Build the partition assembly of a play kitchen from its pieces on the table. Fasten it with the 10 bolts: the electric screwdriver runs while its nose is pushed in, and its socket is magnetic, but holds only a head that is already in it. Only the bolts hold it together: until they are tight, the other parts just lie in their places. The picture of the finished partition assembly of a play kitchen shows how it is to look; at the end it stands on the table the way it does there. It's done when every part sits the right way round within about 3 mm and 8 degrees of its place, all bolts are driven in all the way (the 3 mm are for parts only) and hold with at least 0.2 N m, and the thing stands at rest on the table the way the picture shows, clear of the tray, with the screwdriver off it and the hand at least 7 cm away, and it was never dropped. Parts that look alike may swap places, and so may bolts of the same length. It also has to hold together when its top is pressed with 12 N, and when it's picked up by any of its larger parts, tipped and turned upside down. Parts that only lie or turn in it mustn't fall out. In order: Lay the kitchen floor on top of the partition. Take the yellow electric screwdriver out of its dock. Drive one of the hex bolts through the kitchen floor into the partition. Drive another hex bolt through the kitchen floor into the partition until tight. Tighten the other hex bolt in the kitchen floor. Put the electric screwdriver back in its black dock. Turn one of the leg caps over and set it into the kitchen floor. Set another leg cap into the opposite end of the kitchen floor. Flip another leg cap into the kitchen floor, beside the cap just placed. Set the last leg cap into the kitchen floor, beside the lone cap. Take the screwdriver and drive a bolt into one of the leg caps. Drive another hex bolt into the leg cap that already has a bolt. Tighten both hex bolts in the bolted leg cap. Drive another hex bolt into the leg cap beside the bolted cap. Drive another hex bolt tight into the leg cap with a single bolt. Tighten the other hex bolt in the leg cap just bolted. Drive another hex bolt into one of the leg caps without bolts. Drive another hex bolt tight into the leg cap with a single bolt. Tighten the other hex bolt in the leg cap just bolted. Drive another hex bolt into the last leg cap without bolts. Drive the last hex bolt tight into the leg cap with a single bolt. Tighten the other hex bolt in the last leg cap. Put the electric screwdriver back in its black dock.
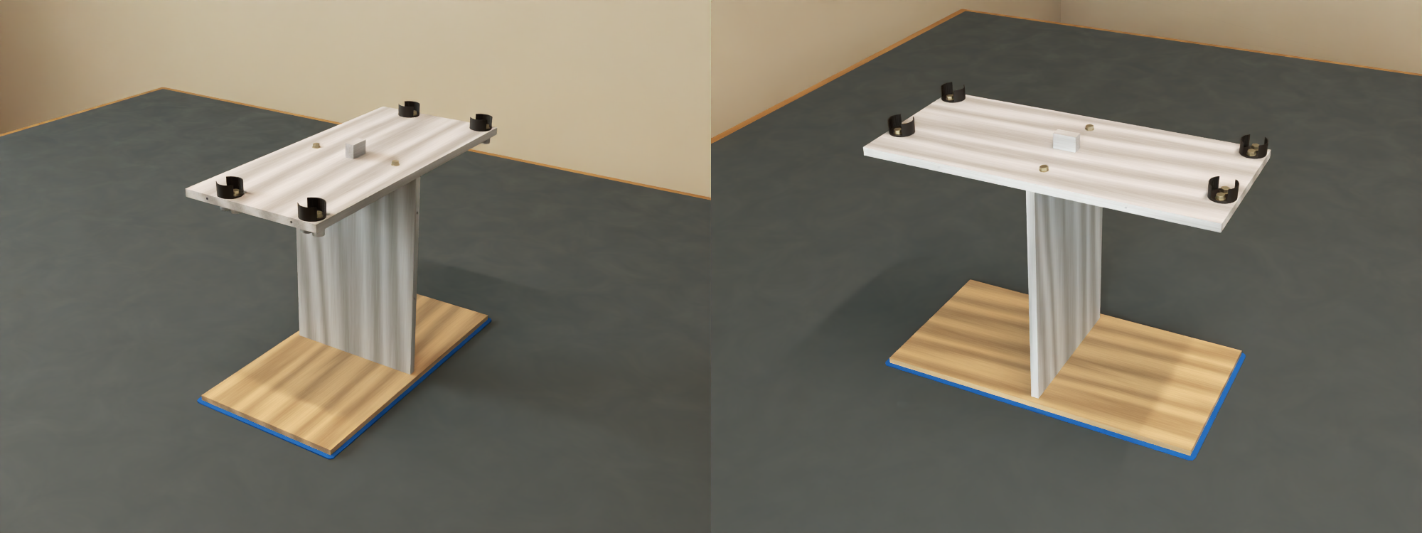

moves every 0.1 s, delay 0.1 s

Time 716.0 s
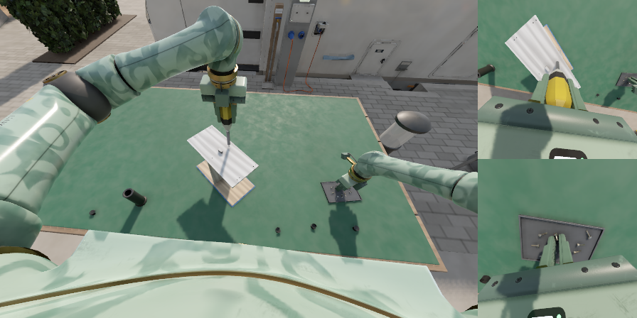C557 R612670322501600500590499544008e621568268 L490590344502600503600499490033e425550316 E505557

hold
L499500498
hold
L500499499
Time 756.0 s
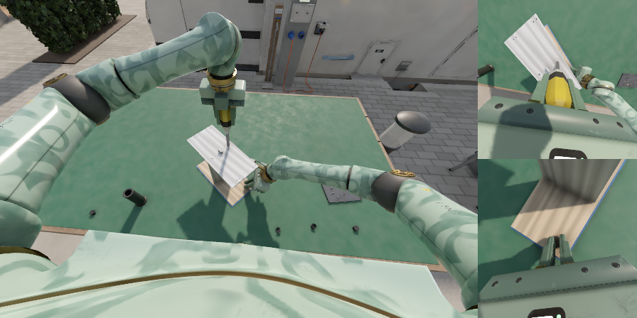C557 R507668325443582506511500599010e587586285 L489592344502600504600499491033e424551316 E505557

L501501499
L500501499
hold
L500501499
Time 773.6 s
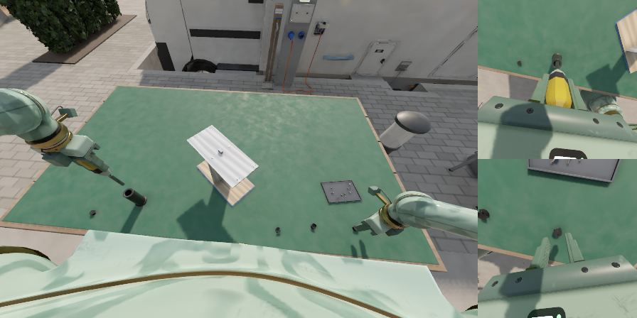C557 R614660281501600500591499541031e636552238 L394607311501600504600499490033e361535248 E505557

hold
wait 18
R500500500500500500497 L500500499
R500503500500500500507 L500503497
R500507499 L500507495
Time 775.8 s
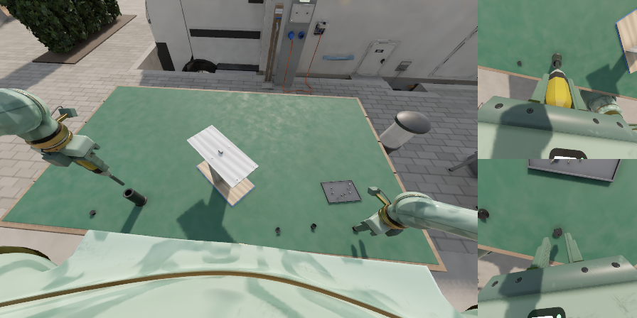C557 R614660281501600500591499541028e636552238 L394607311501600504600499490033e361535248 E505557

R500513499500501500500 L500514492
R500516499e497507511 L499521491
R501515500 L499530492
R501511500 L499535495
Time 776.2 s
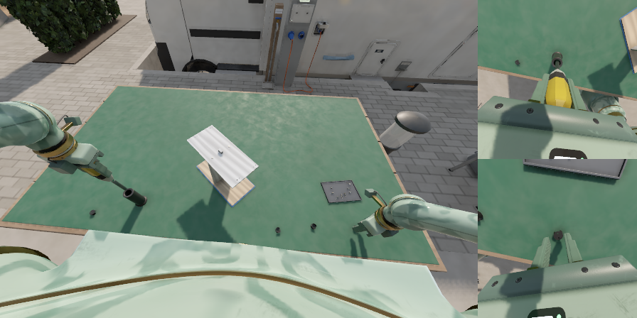C557 R614666281501600500591499541028e635555242 L394615308501600504600499490033e361536248 E505557

R500507499 L500539498
R500504500 L501538499
L502533500
L501525499
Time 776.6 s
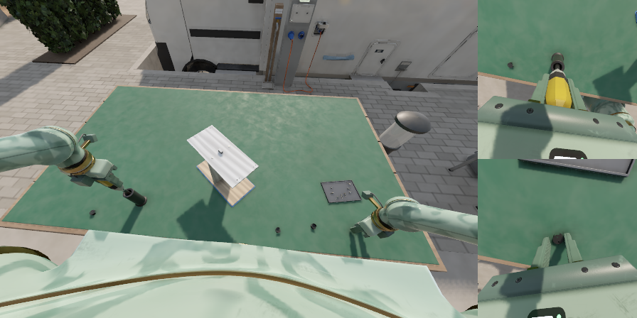C557 R614669281501600500591499541028e635556243 L394632307501600503600499490033e362542253 E505557

L501517499
L501512499
L500507500
L499504500
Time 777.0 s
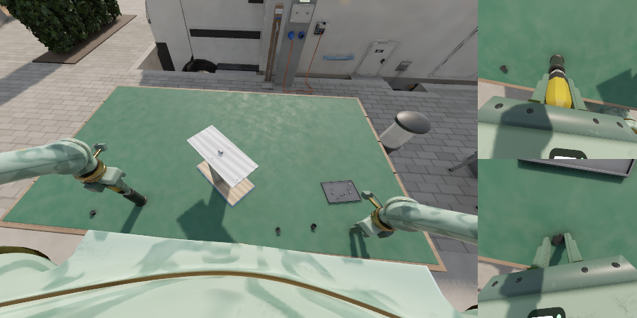C557 R614669281501600500591499541028e634556243 L394639307501600504600499490033e363545255 E505557

L500502500
R500500499 L500502499
hold
L501501500
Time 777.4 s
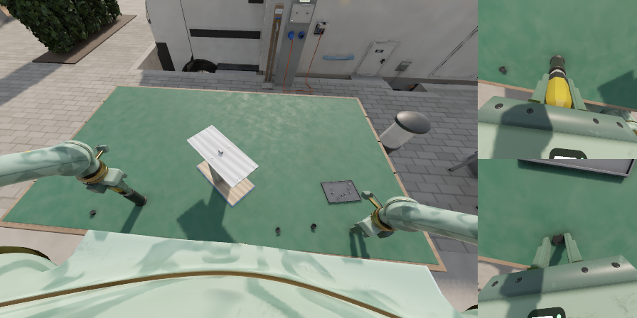C557 R614669281501600500591499541028e635556243 L394641307501600504600499490033e363545255 E505557

hold
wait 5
R500499500500500500472
hold
R500500500
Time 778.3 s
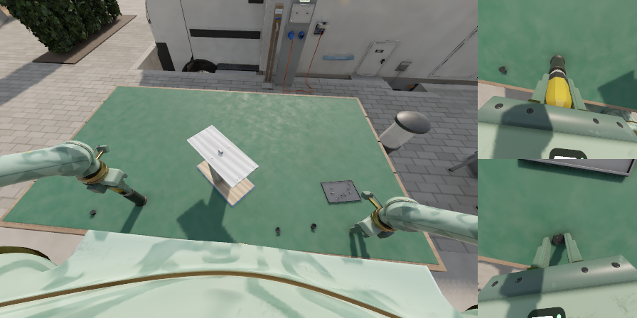C557 R614669281501600500591499540019e635556243 L394641307501600504600499490033e363545255 E505557

hold
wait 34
R500498500
R500494500 L501500500500500499527
R499489501 L501501500
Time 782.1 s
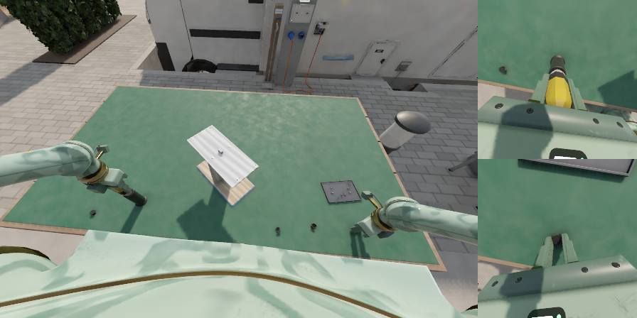C557 R614669281501600500591499541019e635556243 L394641307501600504600499490033e363545255 E505557

R497484502500500501500
R489479505500501504500
R482475507500503508500
R473473511500504512500 L500497499
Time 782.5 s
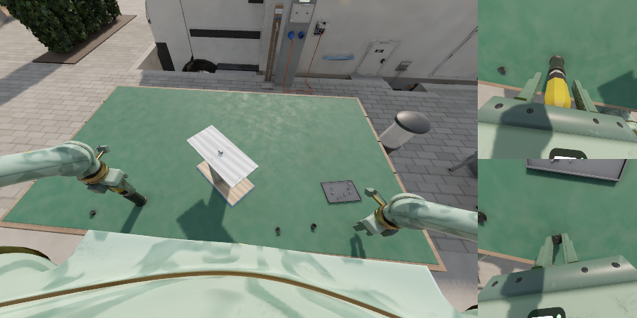C557 R612662282499600500592501540019e636553240 L394641307502600504600499490060e363545255 E505557

R466473516501505515500 L499494499
R461475518501505516500 L499485500
R459475519500505517500 L498475501
R459475520500505518500 L499465501
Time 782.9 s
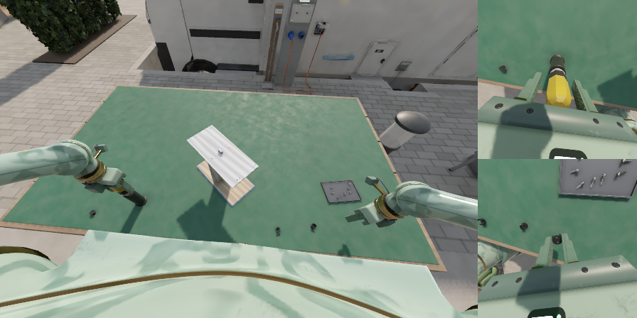C557 R597650288477597502592521533019e636550239 L394637307502600504600499490060e362542253 E505557

R459473520500505518500 L499460499
R459472520499505518500 L505461500500500498500
R460472519499505518500 L513465502499500495500
R461472520499505517500 L525472506498500490500
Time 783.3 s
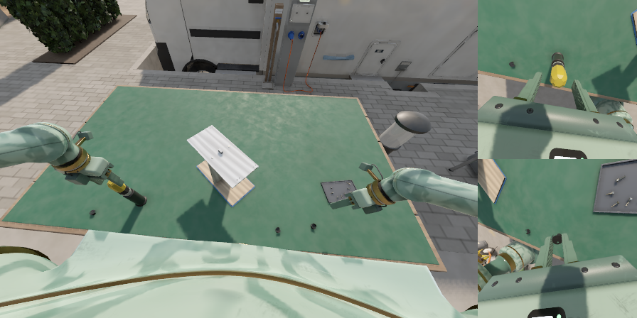C557 R582641296457590503587541527019e636551242 L394623307503600504600498490060e361537249 E505557

R460471521498505517500 L538478509498501484500
R460470520498504518500e496502517 L548483511498501480500
R461471519498504518500 L554486512498500478500
R461472519498504518500 L557488512498500476500
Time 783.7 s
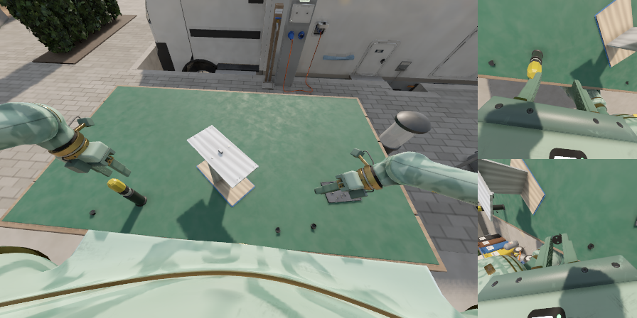C557 R565629304436577505576562520019e634552248 L408613310522597502597478490060e362538251 E505557

R462472518497504518500 L557488512498500475470
R461472518497504518500 L556487511498500476500
R461472518497503517500 L556486511498500476500e507514522
R461472518498503517500 L556487512498500476500
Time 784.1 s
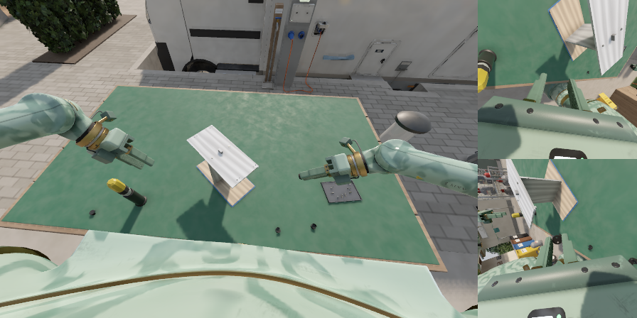C557 R549617312419558506559580513019e632555255 L432607315553585499584447491030e363544259 E505557

R461472518497503518500e487524513 L556487513498499476500
R462472518497503518500e484533511 L555488512498499476500
R462472517497502518500e481536510 L554486512498500476500
R462471517496502518500e477537510 L553484513498500476500
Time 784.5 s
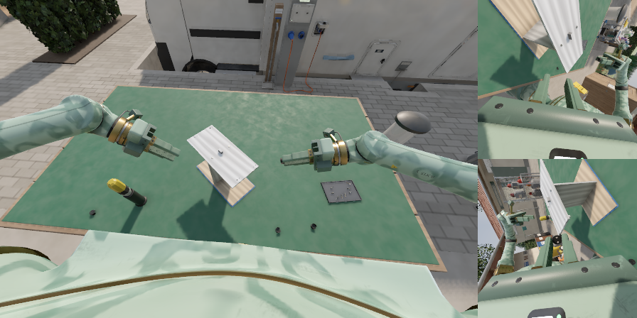C557 R532606319407537507537592507019e626564261 L455602320578562496562422493030e367552269 E505557

R463471517496502517500e473539509 L553482513498499475500
R466472515497501516500e472537508 L553482513498499475500
R470475512497501515500e472533506 L554483512498499476500e530544518
R477480509497501512500e476525504 L551485512498499478500e536551512
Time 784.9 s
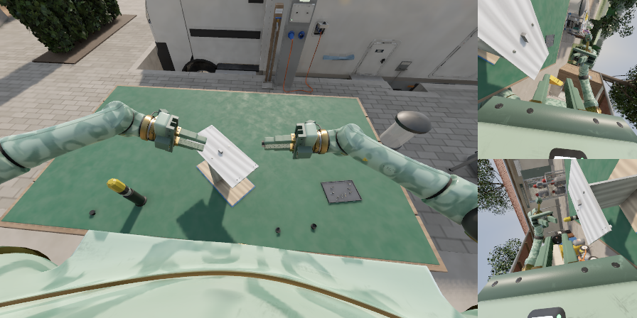C557 R517594326401514507514599501019e615579266 L477594325595532494532405496030e376564278 E505557

R485488507498501508500 L545487510498499480500e539551506
R492493503e490509501 L534489508499499484500
R497497501 L523493506500499489500e525528500
L513496503500499494500
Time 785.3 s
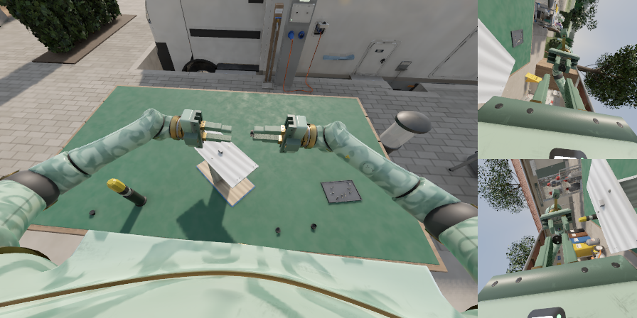C557 R510588329400502507501600498019e607587267 L496588330600502494502400498030e392585282 E505557

hold
hold
hold
hold
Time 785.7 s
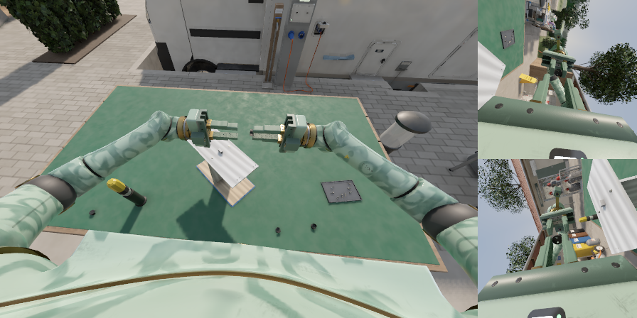C557 R510588329400502508502600498019e607587267 L498588330600499495499400498030e394586282 E505557

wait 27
L502500499500500500496
L504500499e505505499
L509499498
L514499498e511509501
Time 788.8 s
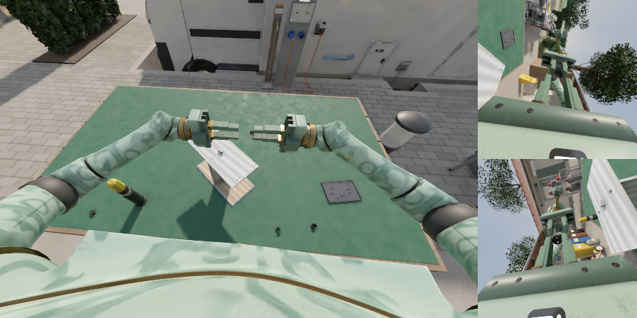C557 R510588329400502508502600498019e607587267 L500588330600499495499400498026e396588282 E505557

L516498497
L514498497
L511498498
L509499498
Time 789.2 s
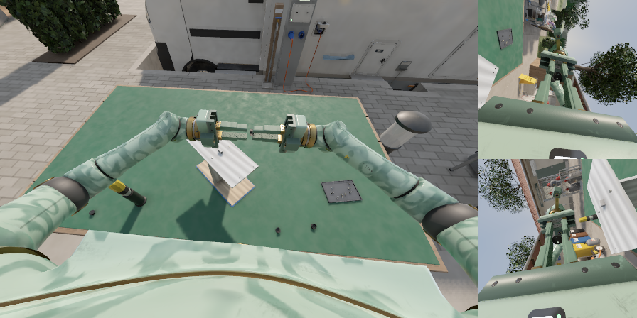C557 R510588329400502508502600498019e607587267 L506587329600499495499400498026e399590283 E505557

L507499499
hold
L501499500
hold
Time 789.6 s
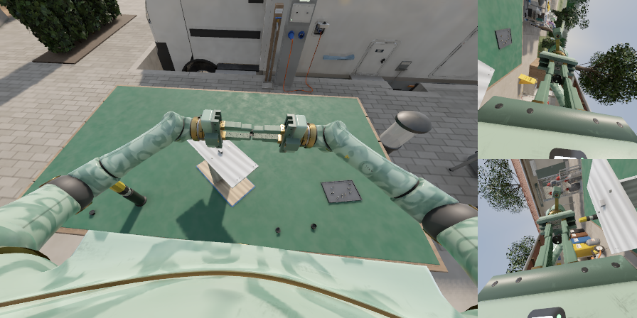C557 R510588329400502508502600498019e607587267 L508587329600499495499400498026e401590284 E505557

hold
hold
hold
L500500499
L500500499500500500474
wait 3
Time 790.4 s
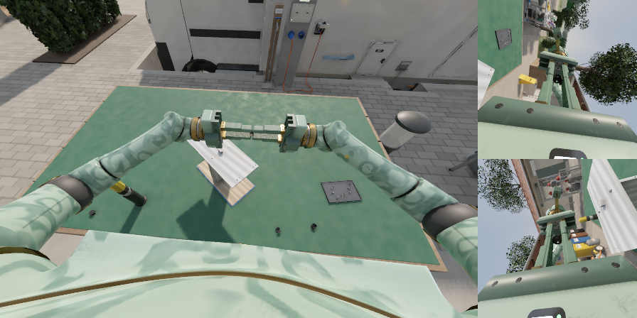C557 R510588329400502508502600498019e607587267 L508587329600499495499400498019e401590284 E505557

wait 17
R500500500500500500515
R500500500500500500512
hold
hold
hold
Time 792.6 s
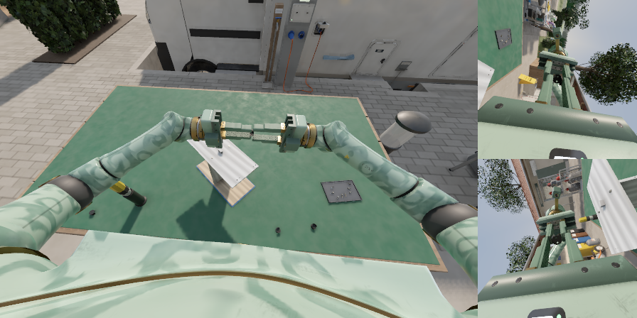C557 R510588329400502508502600498031e607587267 L508587329600499495499400498019e401590284 E505557

hold
R503499499e498504496
R507500499
R513501498 L500500501
R520500497e505504488 L498501503502500503500
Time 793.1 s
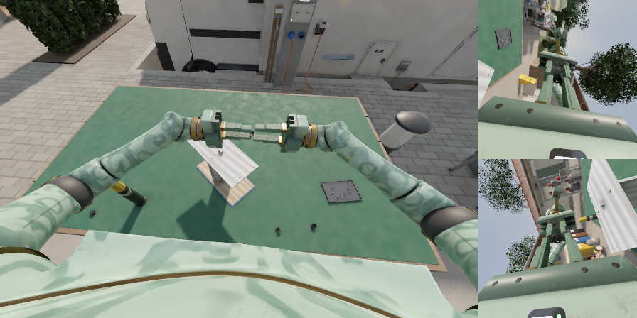C557 R512588329400502508502600498031e608588265 L508587329600499495499400498019e401590284 E505557

R524502495501500498500 L494503507505501508500
R525509491504500494500 L490507511508501513500
R525517487507499488500 L487509516510502518500
R526527482509498482500 L483512520512503522500
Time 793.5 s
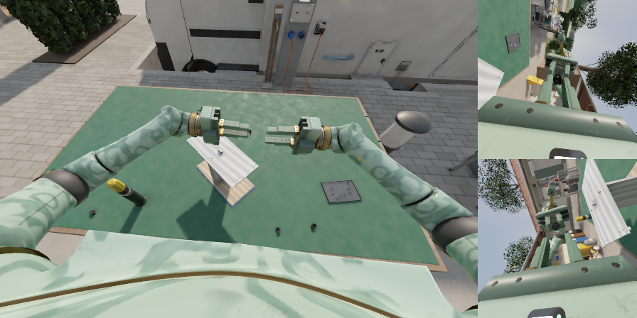C557 R522591327401507508508600502031e614586259 L505589333599513494512401490019e398583289 E505557

R527534477511497477500 L480513523513503524500
R528538473513495475500 L479514522514504525500
R529539470513494473500 L479514522514505525500
R529540470512492473500 L479513522513507526500
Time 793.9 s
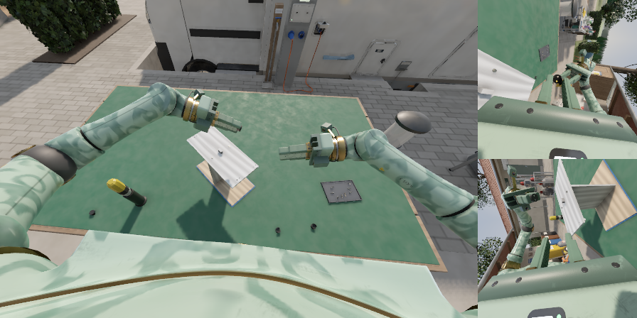C557 R533605317408538507539590520031e623578251 L497595342588546495543415470019e397571297 E505557

R529539472511491473500 L479512523512508526500
R530539473511490473500 L479512524511508526500
R531539472510489473500 L479512524510509525500
R531539473509487473500 L479511522510510525500
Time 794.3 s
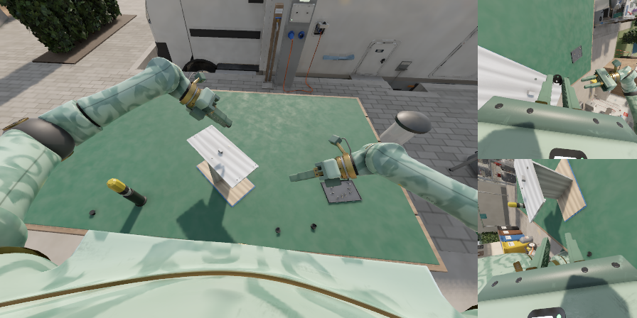C557 R546621305428569506565564540031e629571245 L488601352565576496565441452019e403561305 E505557

R531538474507487473500 L478511522509511526500
R531538474506486473500 L476511523508511526500
R531538473505485473500 L476510523506511525500
R530538472504484473500 L478510520505511524500
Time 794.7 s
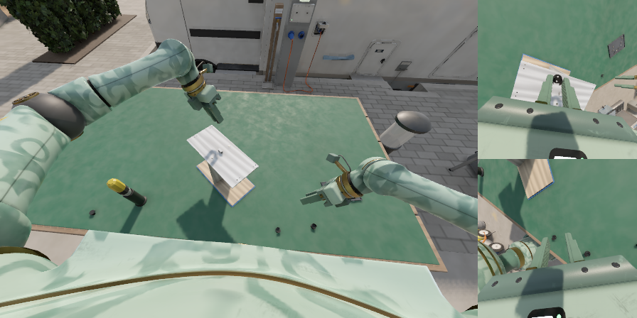C557 R557635296455589503574536557031e630569243 L479605361537593498572470438019e410555311 E505557

R528536472502485474500 L481510517504510522500
R525535476501487477500 L486511513503508517500
R519532481500489481500 L491510508502505511500
R512526487500492487500 L497509502501503505500
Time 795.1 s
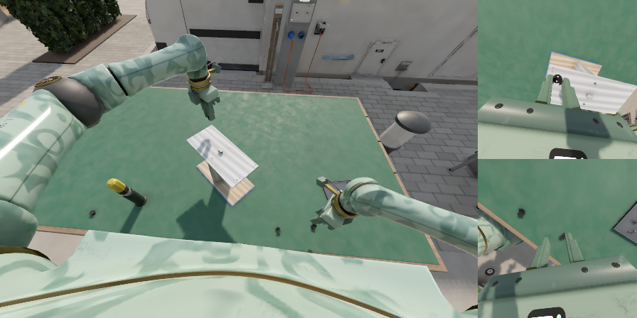C557 R570652284492600501566505575031e628575241 L470609369506600500567497426019e421552315 E505557

R507519493500495492500 L500506500
R503512497
R501506499 L500501499
L500500499
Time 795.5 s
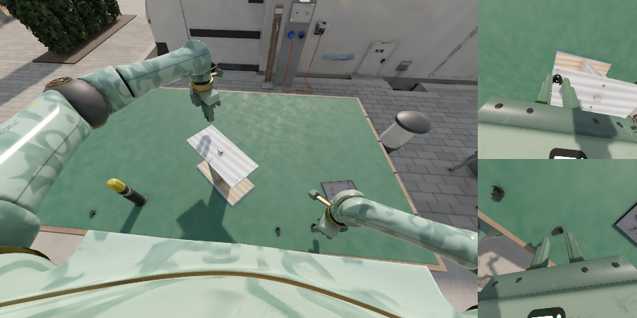C557 R572659282502600501562498579031e626578241 L470611369503600501566499425019e422552315 E505557

hold
hold
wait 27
R500501500500500500497 L500501500
R501505501500501500500 L500504499
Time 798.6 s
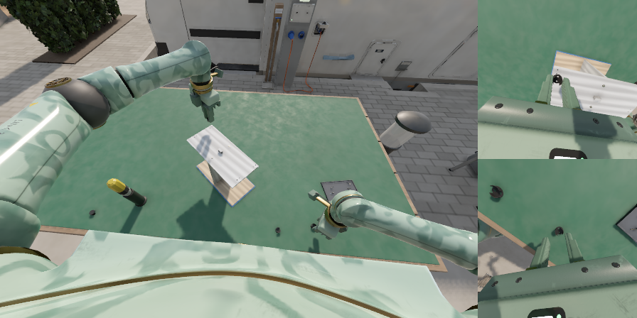C557 R572659282502600501562498579031e626578241 L470612369503600501566499425019e422552315 E505557

R501509501500502500500 L501509499500499500500
R502514501500502500500 L500515500
R502517501500502500500 L499518500500499500500
R502516501500502500500 L499515500
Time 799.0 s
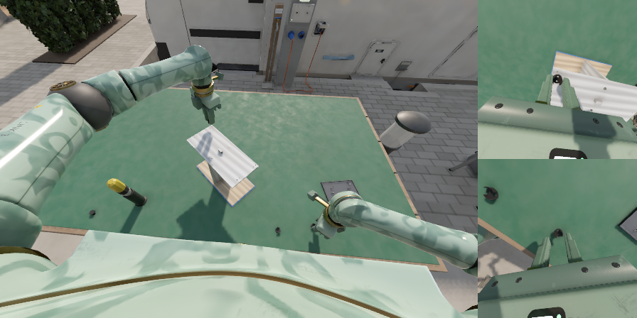C557 R573663282502600501563498577028e625579241 L470615369503600501567499426019e423554315 E505557

R500512500 L500511500501499500500
R500507500 L500507499
R500504500 L500505499
L499503499
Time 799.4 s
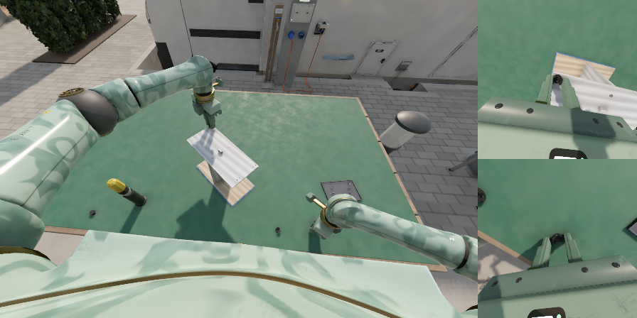C557 R573669282501600500565499576028e623582241 L470621369503600502568499427019e423557314 E505557

L499502499
hold
hold
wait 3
R499500500500500500472
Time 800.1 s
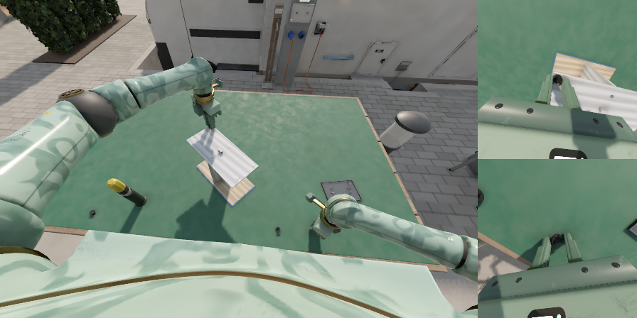C557 R573669283501600501565499576028e623582242 L470621369503600502568499427019e423558314 E505557

hold
R500500500
L500502499
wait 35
R500498500
R499495500
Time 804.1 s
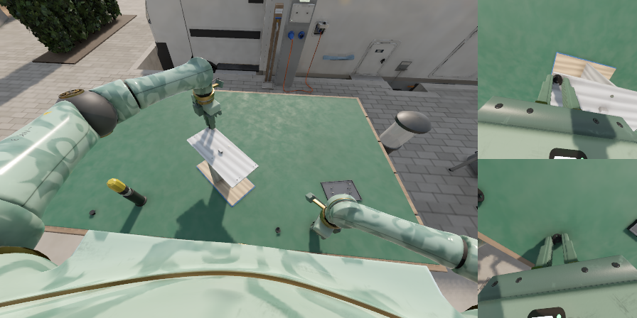C557 R573669283501600501565499576019e623582242 L470621369503600502568499427019e423557314 E505557

R498489501500499500500 L500502499499500500515
R496483502500498500500 L499502499499500500509
R491476506500494500500
R484471511500489500500 L500499500
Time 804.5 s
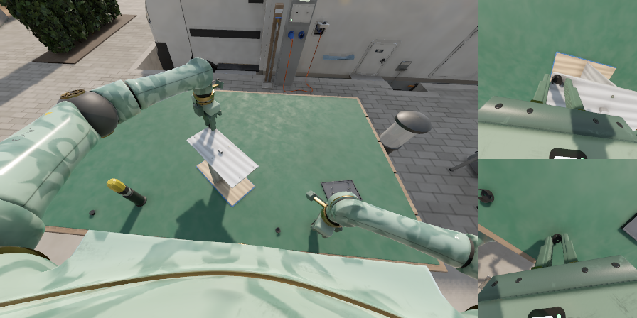C557 R571662284501600501562498579019e624580243 L470622369503600501568499427028e423558314 E505557

R476469516500484500500 L500495500
R470468521500479500500 L501489500
R465468524499477500500 L498483498500500500503
R464468526500476500500 L493478495
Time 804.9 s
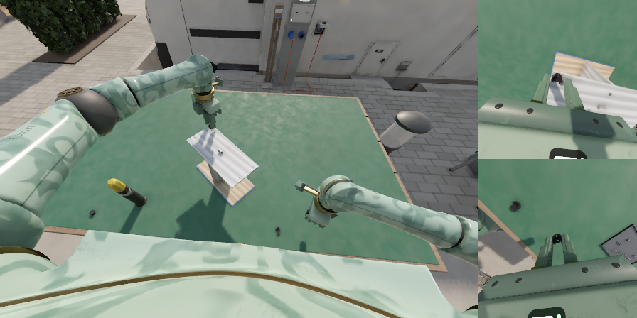C557 R559649292501600501537499593019e620582254 L470618369503600501568499427028e422556314 E505557

R464468526500476500500 L484476490500501500500
R465467525500476500500 L474476485500502500500
R466467524500476500500 L466479480500503500500
R465468523500476500500 L460482476500503500500
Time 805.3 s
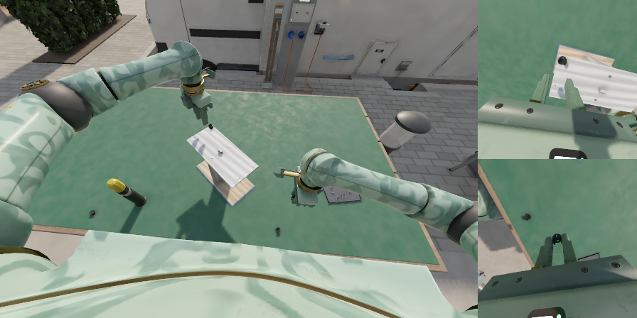C557 R546637301501600501507499600019e612582266 L462609364503600502566499425031e414552313 E505557

R464469523500476500500 L457486473499503500500
R464469523500476500500e468490536 L457490471499503500500
R465469522501477500500 L456493471499503501500
R466469522501477500500 L456494471499504501500
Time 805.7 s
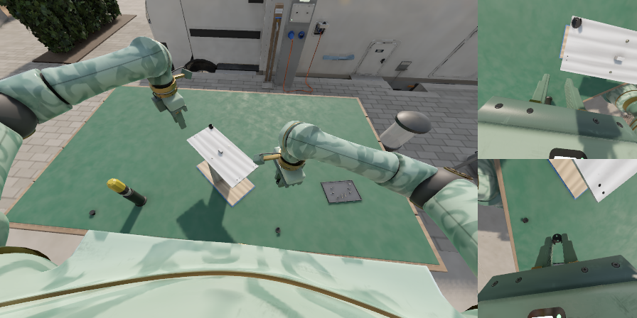C557 R529622312501600501469499595019e597577286 L443604352503600502563500422031e391548301 E505557

R466469521500477500500 L455495472499504500500
R466471520500478500500 L453498472499503500500
R470477517501481501500 L453502472499503500500
R478485514501486501500e476496510 L454504473499503500500
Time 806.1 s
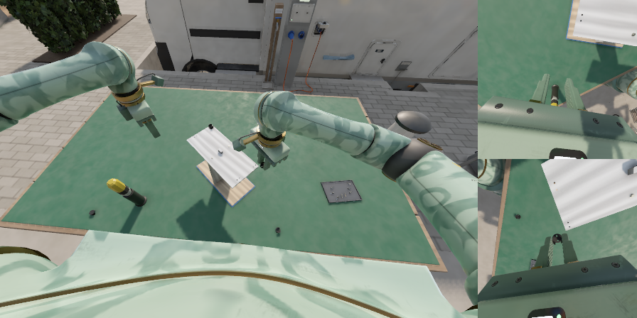C557 R515611320500600501440499580019e583570297 L424603340503600502559499419031e376546285 E505557

R488494509500491500500 L455505473499503500500
R495501504500496500500 L455507472499503500500
R498503501 L456508472500504500500
L457508473500504500500
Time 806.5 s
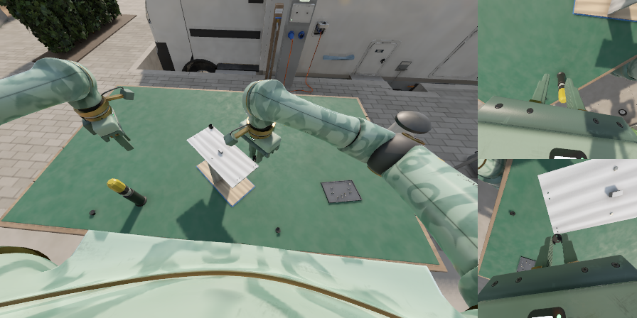C557 R512610323500600501434499575019e579570298 L405606329503600501554499416031e366544268 E505557

R500500500 L457510473500503501500
L457513472499503501500
L457515472500503500500
L458518474500503500500
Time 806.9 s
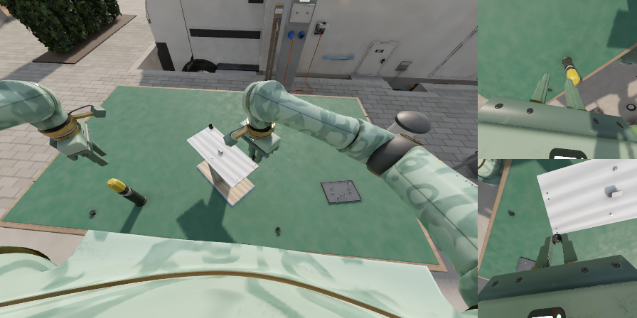C557 R512610323500600502434499575019e579570298 L387611318503600501550499413031e362539252 E505557

L458521475500503500500
L460524477500503500500e498495479
L460527478500503500500
L461529478500503500500
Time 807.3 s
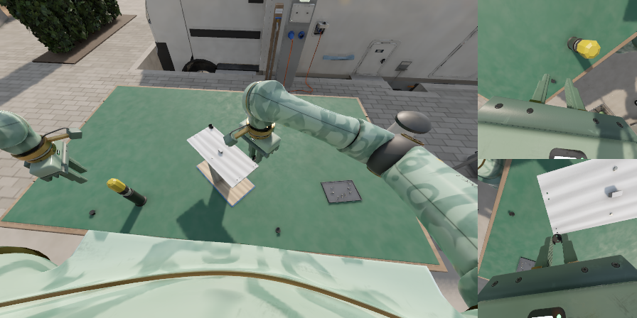C557 R512610323500600502434499575019e579570298 L370621308504600500546498411031e361536242 E505557

L464532478500504501500
L467536480500504501500
L471540482500503500500
L475543483500503500500
